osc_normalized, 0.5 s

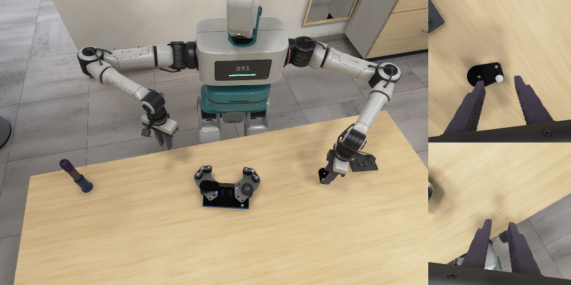R 302 -309 148, 0 1 -100, -50 -86 -1, 28. L 429 348 69, 0 0 -100, 94 -34 0, 50. Base. Camera 926 -127 1114, -54 1 -84, 4 100 -1

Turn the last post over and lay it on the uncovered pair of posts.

[0.000, 0.000, 0.000, 0.000, 0.000, 0.000, 0.57, 0.005, 0.023, -0.057, 0.000, 0.000, 0.000, 0.21, 0.000, 0.000, 0.000]
